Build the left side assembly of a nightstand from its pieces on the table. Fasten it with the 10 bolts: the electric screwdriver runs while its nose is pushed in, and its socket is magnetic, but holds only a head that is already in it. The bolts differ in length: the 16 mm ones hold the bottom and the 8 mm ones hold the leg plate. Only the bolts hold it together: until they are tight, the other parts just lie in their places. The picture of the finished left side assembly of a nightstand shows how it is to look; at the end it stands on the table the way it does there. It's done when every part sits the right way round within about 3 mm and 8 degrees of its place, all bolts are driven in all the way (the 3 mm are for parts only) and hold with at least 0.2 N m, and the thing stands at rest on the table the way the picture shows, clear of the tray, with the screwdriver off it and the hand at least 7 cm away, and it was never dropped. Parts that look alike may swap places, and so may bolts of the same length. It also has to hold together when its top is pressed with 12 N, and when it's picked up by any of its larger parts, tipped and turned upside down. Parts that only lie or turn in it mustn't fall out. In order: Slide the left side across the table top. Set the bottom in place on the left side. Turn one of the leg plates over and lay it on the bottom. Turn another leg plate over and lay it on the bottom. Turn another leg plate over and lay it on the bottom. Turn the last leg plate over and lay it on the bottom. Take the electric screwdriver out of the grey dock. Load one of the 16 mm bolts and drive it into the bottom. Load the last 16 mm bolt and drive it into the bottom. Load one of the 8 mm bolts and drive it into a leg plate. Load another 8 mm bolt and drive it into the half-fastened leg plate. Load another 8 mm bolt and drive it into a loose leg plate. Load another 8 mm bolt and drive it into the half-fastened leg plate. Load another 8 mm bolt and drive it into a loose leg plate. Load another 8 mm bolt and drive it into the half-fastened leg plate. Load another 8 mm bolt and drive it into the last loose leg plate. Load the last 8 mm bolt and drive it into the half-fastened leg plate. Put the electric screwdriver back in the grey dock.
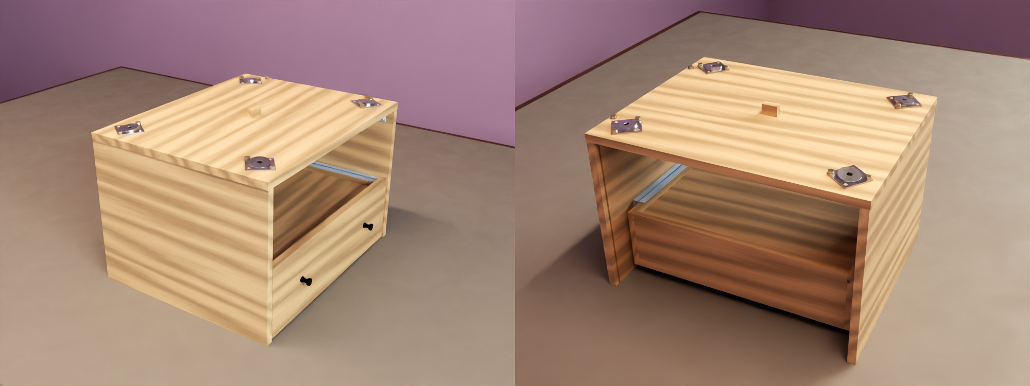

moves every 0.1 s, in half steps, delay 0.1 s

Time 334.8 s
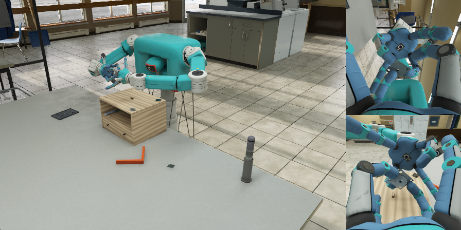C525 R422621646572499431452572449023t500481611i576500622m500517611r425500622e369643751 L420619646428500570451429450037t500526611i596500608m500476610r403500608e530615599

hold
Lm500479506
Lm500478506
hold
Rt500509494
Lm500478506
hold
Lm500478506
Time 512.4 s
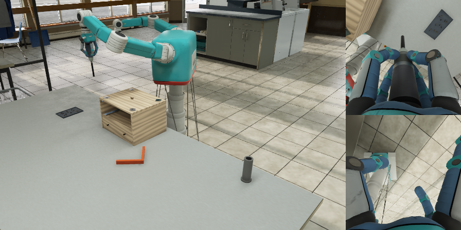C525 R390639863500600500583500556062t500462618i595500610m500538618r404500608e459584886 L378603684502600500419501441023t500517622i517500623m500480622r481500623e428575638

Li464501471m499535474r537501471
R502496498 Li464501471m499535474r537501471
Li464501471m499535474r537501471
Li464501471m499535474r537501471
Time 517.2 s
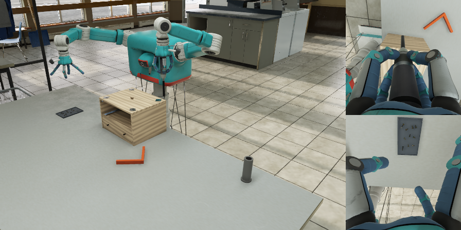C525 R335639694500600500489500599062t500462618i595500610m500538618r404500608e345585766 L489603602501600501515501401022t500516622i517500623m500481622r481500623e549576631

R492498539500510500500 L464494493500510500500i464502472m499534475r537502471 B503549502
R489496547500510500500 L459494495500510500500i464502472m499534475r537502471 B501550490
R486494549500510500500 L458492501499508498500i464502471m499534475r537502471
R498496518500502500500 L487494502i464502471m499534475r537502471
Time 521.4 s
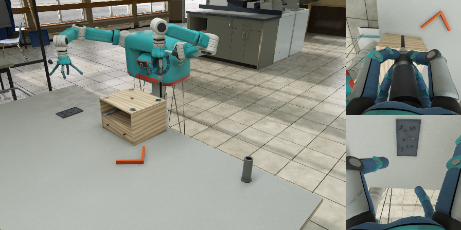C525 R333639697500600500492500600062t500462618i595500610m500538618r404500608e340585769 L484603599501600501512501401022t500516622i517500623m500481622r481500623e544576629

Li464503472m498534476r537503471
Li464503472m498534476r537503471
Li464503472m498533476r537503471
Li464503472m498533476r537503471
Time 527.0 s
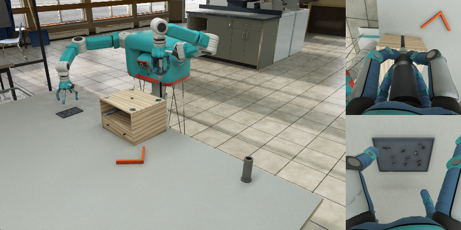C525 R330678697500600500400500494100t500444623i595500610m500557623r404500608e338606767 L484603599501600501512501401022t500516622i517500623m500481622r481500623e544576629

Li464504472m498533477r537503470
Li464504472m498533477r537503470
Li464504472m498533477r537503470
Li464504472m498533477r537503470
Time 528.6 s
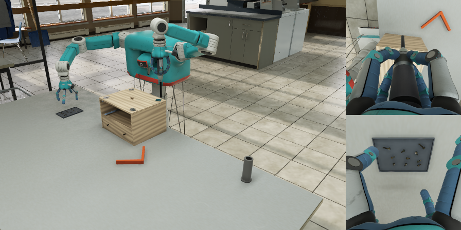C525 R330678697500600500400500494100t500444623i595500610m500557623r404500608e338606767 L484603599501600501512501401022t500516622i517500623m500481622r481500623e544576629

Li464504472m498533477r537504470
Li464504472m498533477r537504470
Li464504472m498533477r537504470
Li464504472m498533477r537504470
Li464504472m498533477r537504470
Li464504472m498533477r537504470
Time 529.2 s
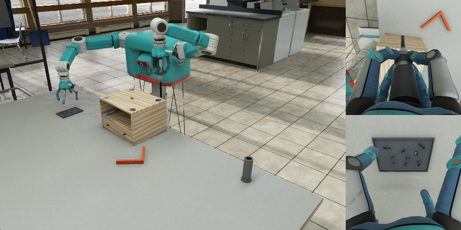C525 R330678697500600500400500494100t500444623i595500610m500557623r404500608e338606767 L484603599501600501512501401022t500516622i517500623m500481622r481500623e544576629

Li464504472m498533477r537504470
Li464504472m498533477r537504470
Li464504472m498532477r537504470
Li464504472m498532477r537504470
Li464504472m498532477r537504470
Li464504472m498532477r537504470
Li464504472m498532477r537504470
Li464504472m498532477r537504470
Lt500474482i464504472m498532477r537504470
Li464504472m498532477r537504470
Li464504472m498532477r537504470
Li464504472m498532477r537504470
Li464504472m498532477r537504470
Li464504472m498532477r537504470
Li464504472m498532477r537504470
Li464504472m498532477r538504470
Li464504472m498532477r538504470
Li464504472m498532477r538504470
Li464504472m498532477r537504470
Li464504472m498532477r538504470
Li464504472m498532477r538504470
Li464504472m498532478r538504470
Li464504472m498532478r538504470
Li464504472m498532478r538504470
Li464504472m498532478r538504470
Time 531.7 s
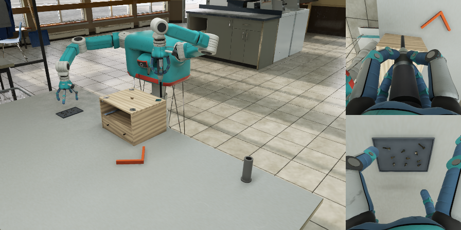C525 R330678697500600500400500494100t500444623i595500610m500557623r404500608e338606767 L484603599501600501512501401022t500516622i517500623m500480622r481500623e544576629

Li464504472m498532478r538504470
Li464504472m498532478r538504470
Li464504472m498532478r538504470
Li464504472m498532478r538504470
Li464504472m498532478r538504470
Li464504472m498532478r538504470
Li464504472m498532478r538504470
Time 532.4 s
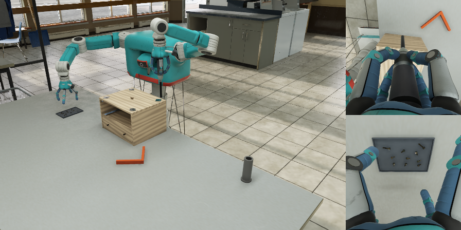C525 R330678697500600500400500494100t500444623i595500610m500557623r404500608e338606767 L484603599501600501512501401022t500516622i517500623m500480622r481500623e544576629

Li464504472m498532478r538504470
Li464504472m498532478r538504470
Li464504472m498532478r538504470
Li464504472m498532478r538504470
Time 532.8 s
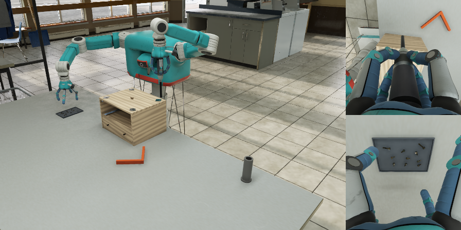C525 R330678697500600500400500494100t500444623i595500610m500557623r404500608e338606767 L484603599501600501512501401022t500516622i517500623m500480622r481500623e544576629

Li464504472m498532478r538504470
Li464504472m498532478r538504470
Li464504472m498532478r538504470
Li464504472m498532478r538504470
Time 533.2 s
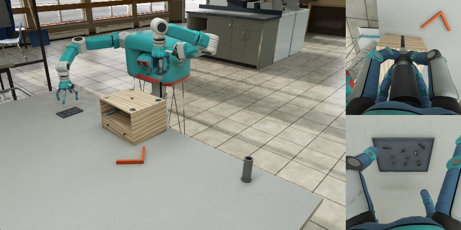C525 R330678697500600500400500494100t500444623i595500610m500557623r404500608e338606767 L484603599501600501512501401022t500516622i517500623m500480622r481500623e544576629

Li464504472m498532478r538504470
Li464504472m498532478r538504470
Li464504472m498532478r538504470
Li464504472m498532478r538504470
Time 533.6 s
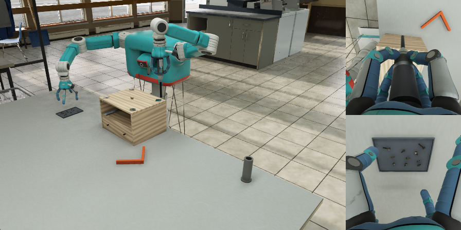C525 R330678697500600500400500494100t500444623i595500610m500557623r404500608e338606767 L484603599501600501512501401022t500516622i517500623m500480622r481500623e544576629

Li464504472m498532478r538504470
Li464504472m498532478r538504470
Li464504472m498532478r538504470
Li464504472m498532478r538504470
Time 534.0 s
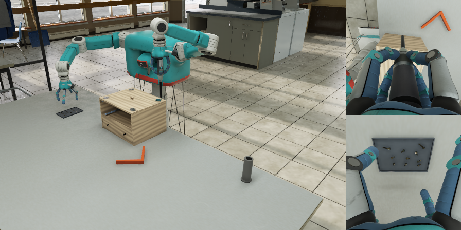C525 R330678697500600500400500494100t500444623i595500610m500557623r404500608e338606767 L484603599501600501512501401022t500516622i517500623m500480622r481500623e544576629

Li464504472m498532478r538504470
Li464504472m498532478r538504470
Li464504472m498532478r538504470
Li464504472m498532478r538504470
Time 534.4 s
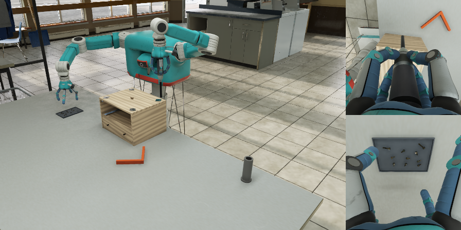C525 R330678697500600500400500494100t500444623i595500610m500557623r404500608e338606767 L484603599501600501512501401022t500516622i517500623m500480622r481500623e544576629

Li464504472m498532478r538504470
Li464504472m498532478r538504470
Rt500502500m500498500 Li464504472m498532478r538504470
R502498503500504500500 Li464504472m498532478r538504470
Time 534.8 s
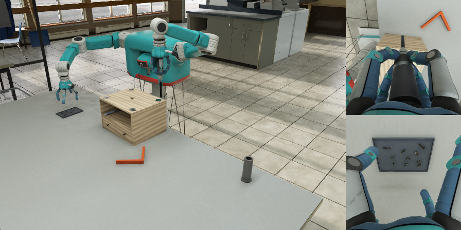C525 R330678697500600500400500494100t500444623i595500610m500557623r404500608e338606767 L484603599501600501512501401022t500516622i517500623m500480622r481500623e544576629

R505500504500508500500t500507500i501500499m500495500 Li464504472m498532478r538504470
R507504507500516500500t500505500m500494500 Li464504472m498532478r538504470
R509508511500524500500t500508500m500490500 Li464504472m498532478r538504470
R512512511500530500500t500508500m500487497 Li464504472m498532478r538504470
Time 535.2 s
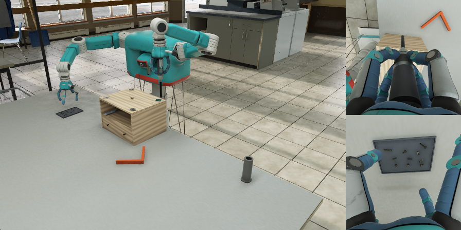C525 R331679698500600500400500503088t500450623i595500610m500551623r404500608e338606768 L484603599501600501512501401022t500516622i517500623m500480622r481500623e544576629

R514514510500532500500t500507500m500488495e498500504 Li464504472m498532478r538504470
R514514510500534500500t500505498m500487491 Li464504472m498532478r538504470
R514514510500534500500t500506496m500487491 Li464504472m498532478r538504469
R514512510500534500500t500509493m500488494 Li464504472m498532478r538504469
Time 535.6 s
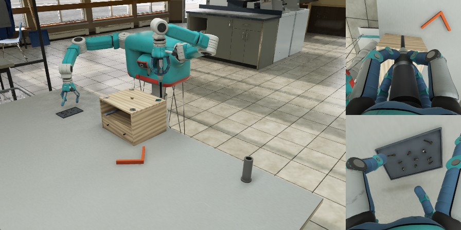C525 R333683700500600500404500528063t500458622i595500610m500535616r404500608e338607769 L484603599501600501512501401022t500516622i517500623m500480622r481500623e544577629

R515514512500534500500t500511490m500489497 Li464504472m498532478r538504470
R516518513500538500500t500511492m500491498 Li464504472m498532478r538504470
R517520515500542500500m500487499 Li464504472m498532478r538504470
R517520515500542500500t500505498m500488499 Li464504472m498532478r538504469
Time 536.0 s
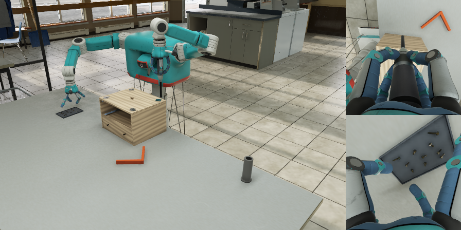C525 R336688703500600500415500553037t500472612i595500610m500522611r404500608e338609770 L484603599501600501512501401022t500516622i517500623m500480622r481500623e544577629

R517520515500540500500t500504500m500495500 Li464504472m498532478r538504469
R515516512500530500500t500504500m500495500 Li464504472m498532478r538504469
R512508507498520501500t500505500 Li464504472m498532478r538504470
Rt500511500 Li464504472m498532478r538504470
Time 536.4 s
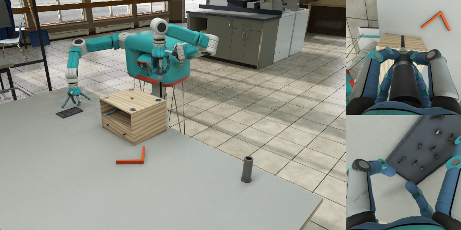C525 R340692705500600500432500573023t500477611i595500610m500513611r404500608e337611772 L484603599501600501512501401022t500516622i517500623m500480622r481500623e544577629

R502498503500502500500t500503499m500496498 Li464504472m498532478r538504469
Rt500508495i499500500m500487491r504500503 Li464504472m498532478r538504469
Rt500512491i497500503m500481484r505500504 Li464504472m498532478r538504469
Rt500512492i495500504m500483485r505500504 Li464504472m498532478r538504469
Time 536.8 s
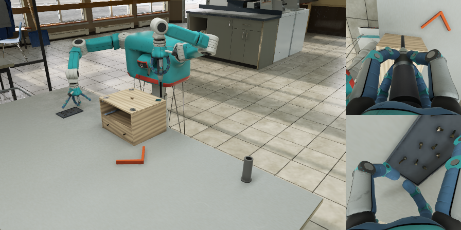C525 R340693705500600500434500575006t500486608i593500611m500505607r406500610e337611773 L484603599501600501512501401022t500516622i517500623m500480622r481500623e544577629

Rt500507496i495500504m500492494r505500504 Li464504472m498532478r538504469
Rt500504499i495500504m500496498r505500504 Li464504472m498532478r538504469
Rt500499505i505500495m500511508r495500496 Li464504472m498532478r538504469
Ri505500496 Li464504472m498532478r538504469
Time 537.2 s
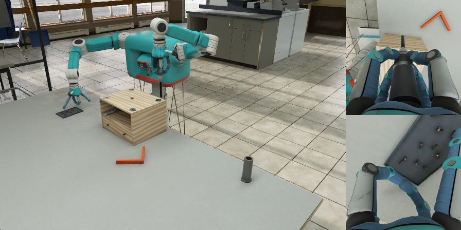C525 R340693705500600500434500575000t500490607i588500616m500501604r411500614e337611772 L484603599501600501512501401022t500516622i517500623m500480622r481500623e544577629

Ri506500495 Li464505472m498532478r538504469
Ri505500496r497500497 Li464505472m498532478r538504469
Li464505472m498532478r538504469
Li464505472m498532478r538504469
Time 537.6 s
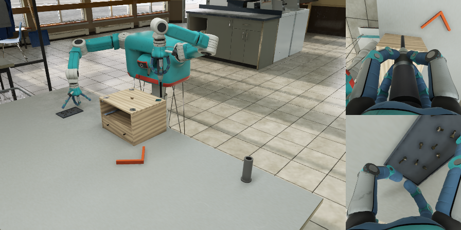C525 R340693705500600500434500575008t500489611i594500611m500510611r405500609e337611772 L484603599501600501512501401022t500516622i517500623m500480622r481500623e544577629

Li464505472m498532478r538504469
Li464505472m498532478r538504469
Li464505472m498532478r538504469
Li464505472m498532478r538504469
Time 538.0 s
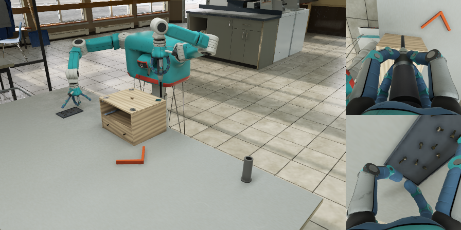C525 R340693705500600500434500575008t500489611i596500609m500511611r404500608e337611772 L484603599501600501512501401022t500516622i517500623m500480622r481500623e544577629

Li464505472m498532478r538504469
Li464505472m498532478r538504469
Li464505472m498532478r538504469
Li464505472m498532478r538504469
